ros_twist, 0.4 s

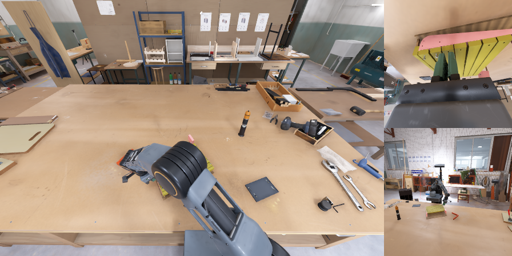R 403 362 860, 18 -30 -94, 87 50 0, 6. Base. Camera 25 167 1507, 76 1 -65, 1 -100 0

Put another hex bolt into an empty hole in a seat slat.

twist: {linear: {x: -0.003, y: 0.009, z: -0.024}, angular: {x: 0.00, y: 0.00, z: 0.00}}
gripper: {position: 0.000}
cmd_vel: {linear: {x: 0.000, y: 0.000}, angular: {z: 0.000}}
